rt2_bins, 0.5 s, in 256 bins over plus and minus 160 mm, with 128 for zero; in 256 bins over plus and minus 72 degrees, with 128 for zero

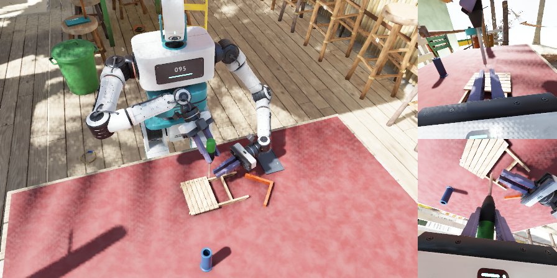R 476 32 256, 56 29 -78, -46 89 0, 35. L 448 65 104, 26 -96 -14, -96 -26 0, 14. Base. Camera 1231 -249 1186, -66 23 -72, 32 95 1

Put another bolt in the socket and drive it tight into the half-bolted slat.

0 157 100 114 128 127 171 255 139 92 113 161 133 117 240 128 128 128
